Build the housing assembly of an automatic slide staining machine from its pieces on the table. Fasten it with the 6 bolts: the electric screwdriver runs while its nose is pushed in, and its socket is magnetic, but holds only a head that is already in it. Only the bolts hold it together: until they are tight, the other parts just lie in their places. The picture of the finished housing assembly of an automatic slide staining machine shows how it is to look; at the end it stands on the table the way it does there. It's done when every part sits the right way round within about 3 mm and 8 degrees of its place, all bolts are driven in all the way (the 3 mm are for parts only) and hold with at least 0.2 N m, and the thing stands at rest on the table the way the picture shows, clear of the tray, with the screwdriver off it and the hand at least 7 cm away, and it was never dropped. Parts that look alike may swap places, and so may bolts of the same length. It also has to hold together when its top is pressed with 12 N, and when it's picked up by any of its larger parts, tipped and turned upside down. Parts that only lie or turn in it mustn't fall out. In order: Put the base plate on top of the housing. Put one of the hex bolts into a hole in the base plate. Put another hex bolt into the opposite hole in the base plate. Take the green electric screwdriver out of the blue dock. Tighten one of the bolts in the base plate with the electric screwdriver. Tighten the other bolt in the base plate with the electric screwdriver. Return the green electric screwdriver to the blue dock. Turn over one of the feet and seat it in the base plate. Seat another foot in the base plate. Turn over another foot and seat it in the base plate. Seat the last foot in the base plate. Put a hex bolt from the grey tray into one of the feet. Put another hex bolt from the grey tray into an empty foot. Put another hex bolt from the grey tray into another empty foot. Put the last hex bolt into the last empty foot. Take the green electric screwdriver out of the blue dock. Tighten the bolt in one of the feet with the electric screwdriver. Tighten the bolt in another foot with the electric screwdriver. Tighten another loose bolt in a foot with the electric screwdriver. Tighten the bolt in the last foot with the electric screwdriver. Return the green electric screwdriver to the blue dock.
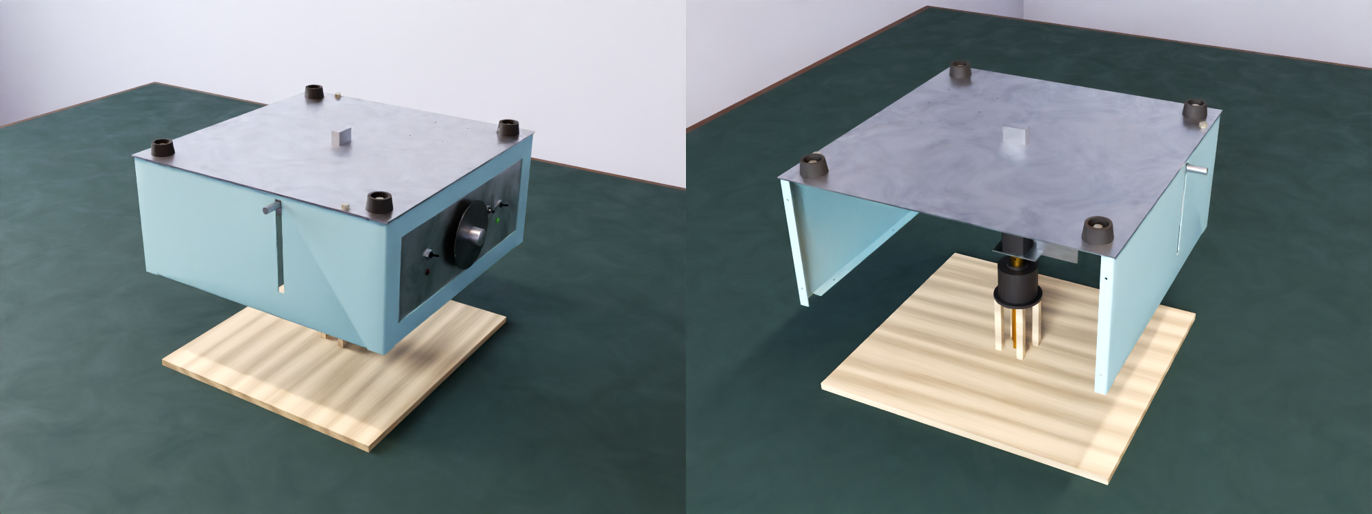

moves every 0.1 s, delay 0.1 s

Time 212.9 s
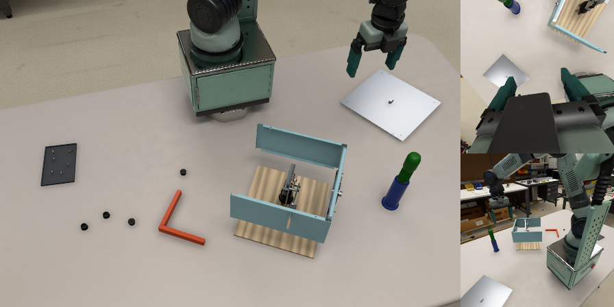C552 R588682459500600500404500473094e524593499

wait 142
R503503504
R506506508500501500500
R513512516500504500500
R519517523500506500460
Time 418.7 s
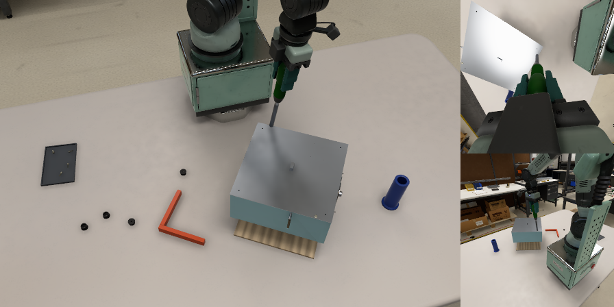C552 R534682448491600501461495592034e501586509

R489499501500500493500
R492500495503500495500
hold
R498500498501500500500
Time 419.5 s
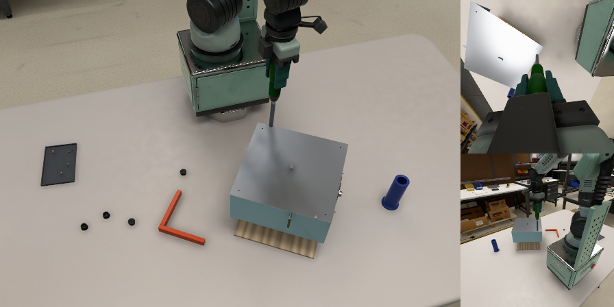C552 R530681449500600500461500592034e495585513

R500500500
hold
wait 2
R500502500
R500503500
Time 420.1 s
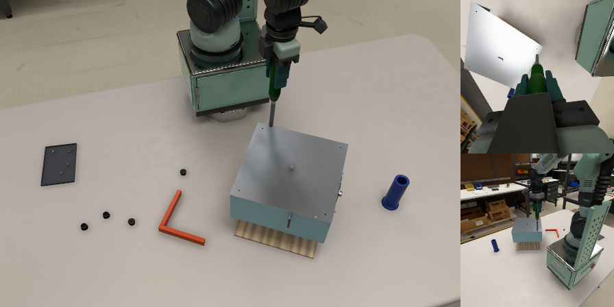C552 R530681449500600500461500592034e495585513

R500504500
R499504500
R499504500
hold
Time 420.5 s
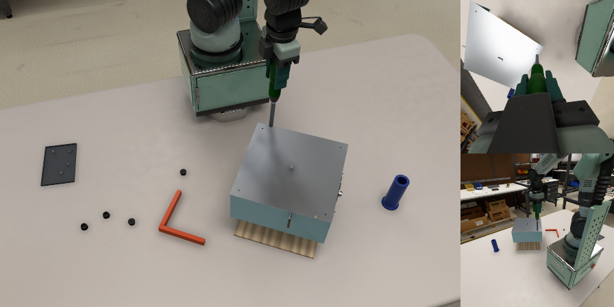C552 R530682449500600500461500592034e495585513

hold
hold
R500504500
hold
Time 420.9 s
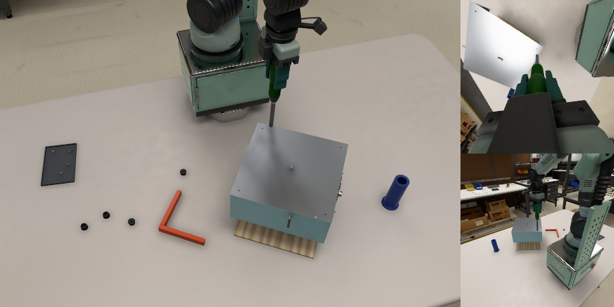C552 R530682449500600500461500592034e495585513

hold
R500503500
R500502500
R500501500
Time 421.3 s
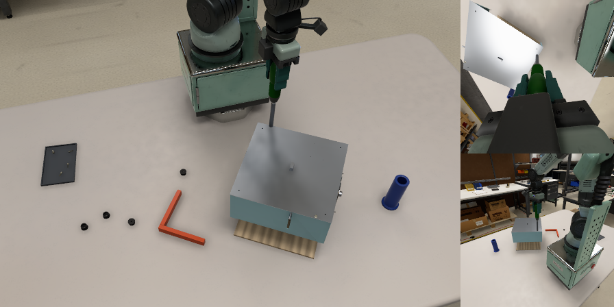C552 R530682449500600500461500592034e496585512

R500499500
R500498500
hold
hold
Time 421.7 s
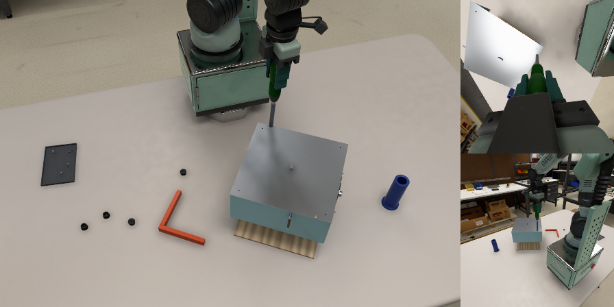C552 R530682449500600500461500592034e495585513

hold
hold
hold
hold
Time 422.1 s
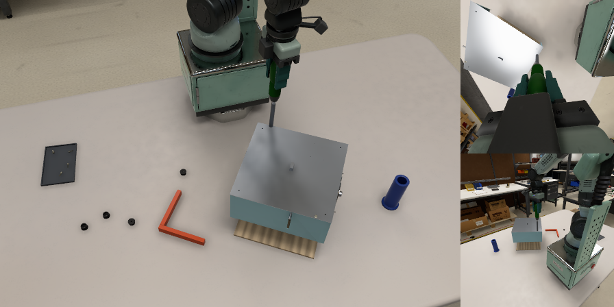C552 R530682449499600500461500592034e495585513

hold
hold
R500501500
R500503500
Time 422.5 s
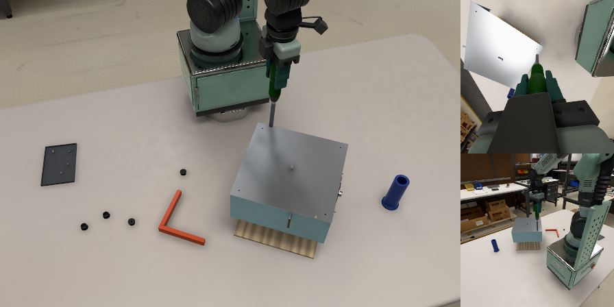C552 R530682449499600500461500592034e495585513

R500504500
R499504501
R499504501
hold
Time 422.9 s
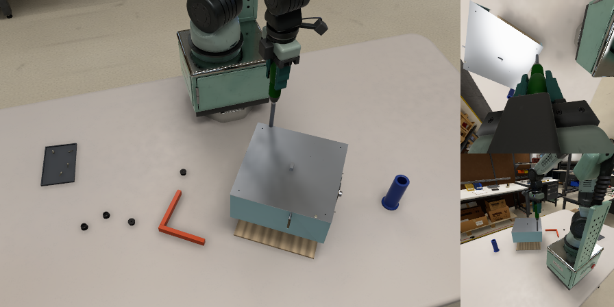C552 R530682449499600500461500592034e496585512

R500503500
R500503500
hold
hold
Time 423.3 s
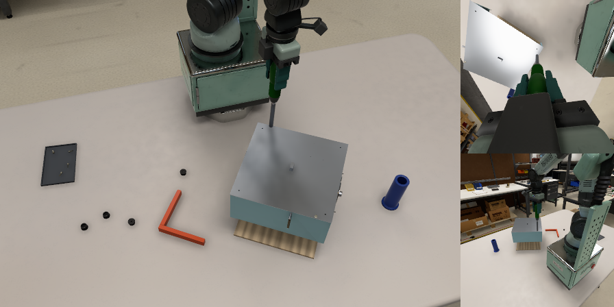C552 R530682449500600500461500592034e496585512

R500504500
hold
hold
hold
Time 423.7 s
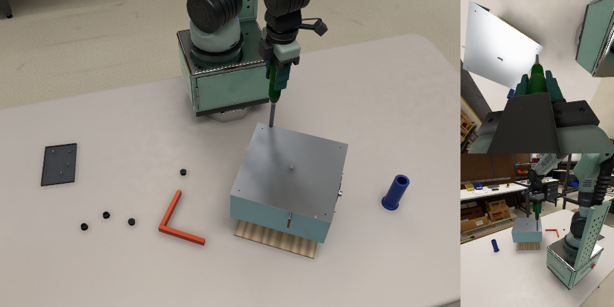C552 R530683449499600500461500592034e496585512

hold
hold
hold
hold
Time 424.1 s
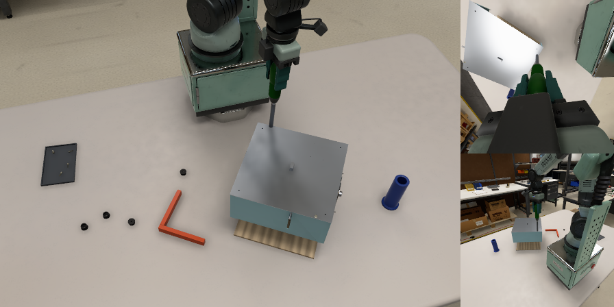C552 R530683449499600500461500592034e496585512

hold
hold
hold
hold
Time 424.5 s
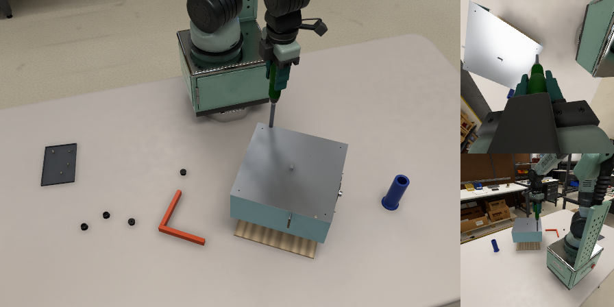C552 R530683449499600500461500592034e496585512

R500503500
hold
R500504500
hold
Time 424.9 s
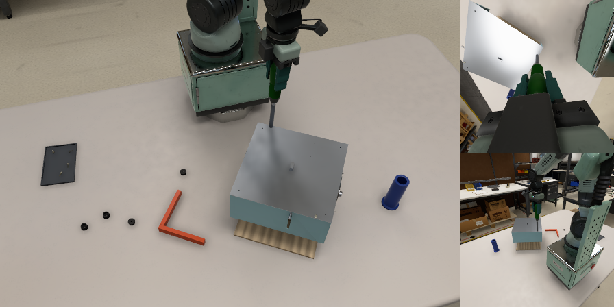C552 R530683449499600500461500592034e496585512

hold
hold
R499503500
hold
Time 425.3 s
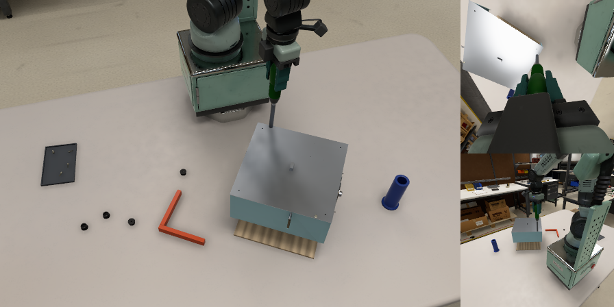C552 R530683449499600500461500592034e496585512

hold
R500504500
hold
hold
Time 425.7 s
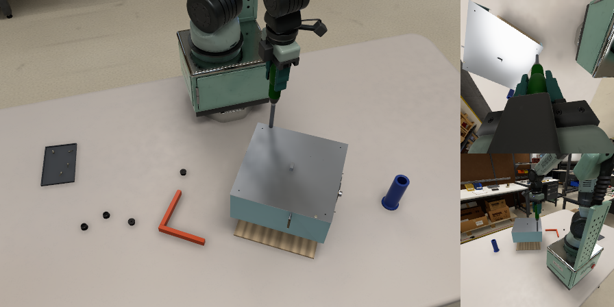C552 R530683449500600500461500592034e496585512

hold
hold
hold
hold
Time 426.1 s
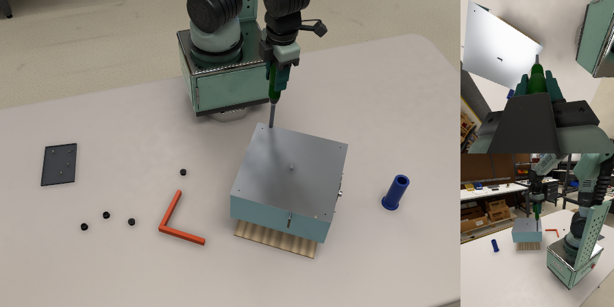C552 R530683449499600500461500592034e496585512

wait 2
R500503500
R500501500
R500500500
R500500500
R500500500
hold
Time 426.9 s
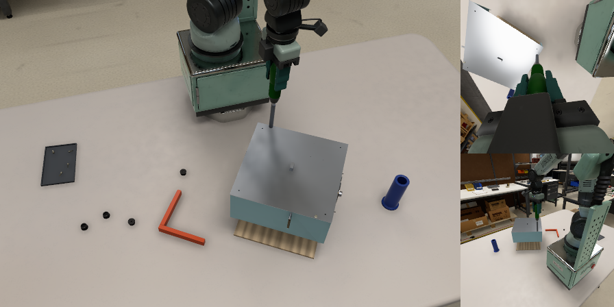C552 R530683449499600500461500592034e496585512

hold
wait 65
R500501500
R499500500
R499498500
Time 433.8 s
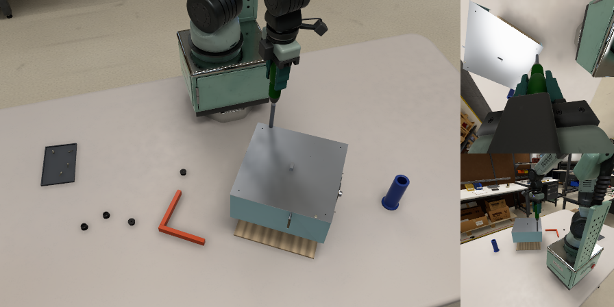C552 R530683449499600500461500592034e496585512

R500496500
R502491499
R504484498
R512481495
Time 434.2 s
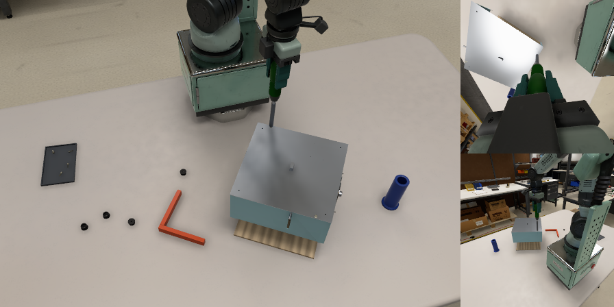C552 R530680449499600500461500592034e495585513

R522481492
R534485488
R544490485
R552496484
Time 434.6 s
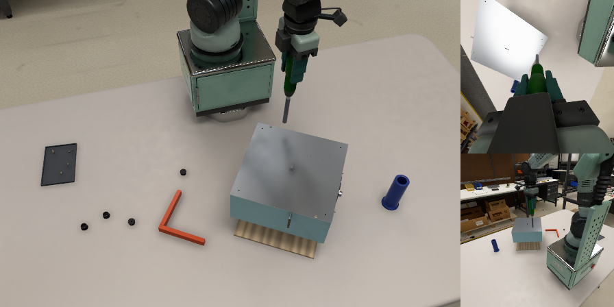C552 R541674445499600500461500592034e499585511

R553501484
R553504484
R552506484
R551508484
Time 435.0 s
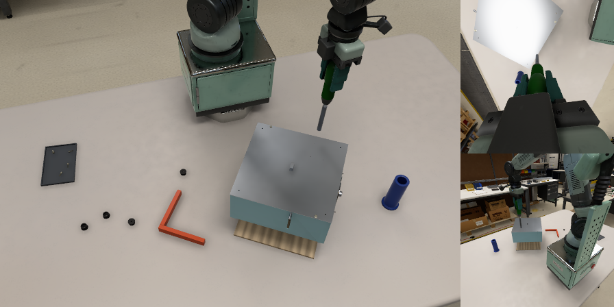C552 R563674438499600500461500592034e514589501

R552511484
R551512484
R552514482
R551516482
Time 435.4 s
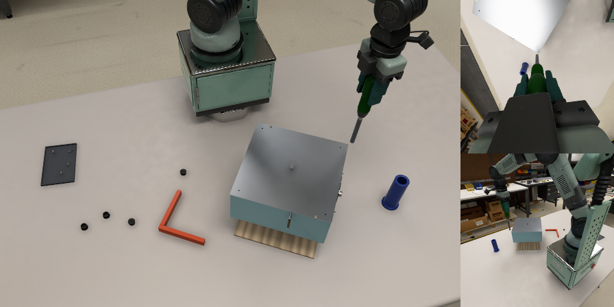C552 R584679432499600500461500592034e530597492

R549518483
R549521484
R547524484
R542527487
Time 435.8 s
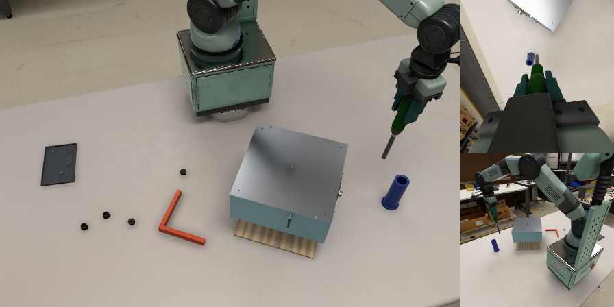C552 R604687425499600500461500592034e545612482

R534528489
R524523493
R515517495
R508509497
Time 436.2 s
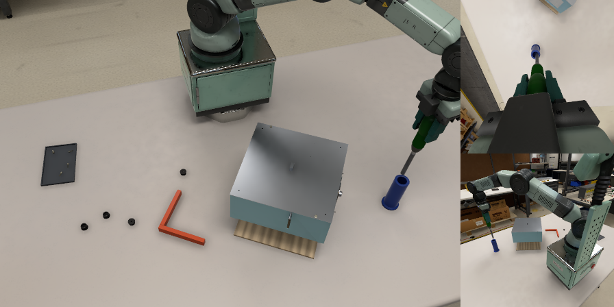C552 R617698421499600500461500592034e556628475

hold
hold
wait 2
R500500500
hold
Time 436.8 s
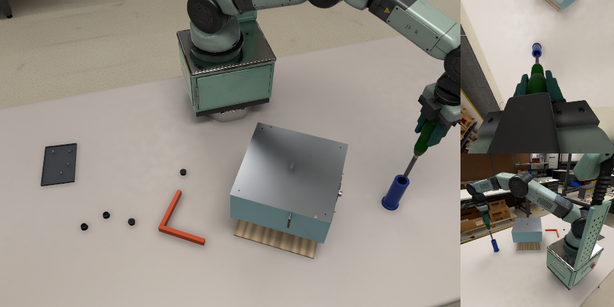C552 R618699420499600500461500592034e558631474

hold
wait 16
R499500500
R499502499
R498504499
